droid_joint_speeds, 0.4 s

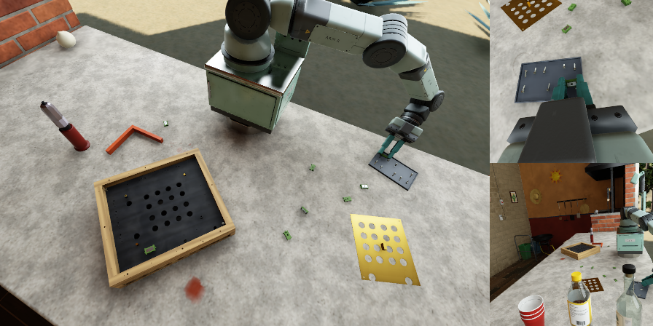R joints -105 90 18 44 -59 91 147, -59 520 24, 77 -17 -62, -22 -98 0, 22. Camera 604 231 644, -51 -19 -84, -44 89 6

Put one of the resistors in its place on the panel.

[0.02, -0.15, 0.00, 0.16, 0.02, 0.01, 0.02, 0.87]
